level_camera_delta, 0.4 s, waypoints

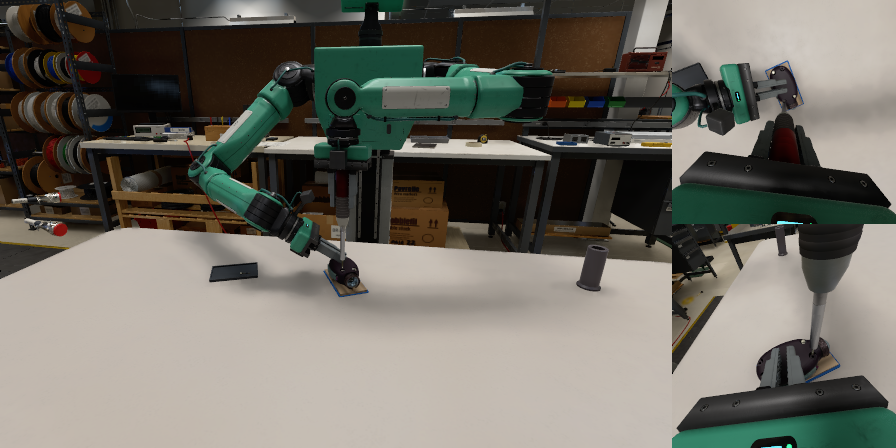R 11 351 779, 85 53 0, 0 0 -100, 10. L 15 203 737, 0 100 0, 96 0 -27, 30. Base. Camera 1170, 0 33 95, 100 0 0

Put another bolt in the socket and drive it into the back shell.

R500503500500500500501 L501507500500500500470 B500500500
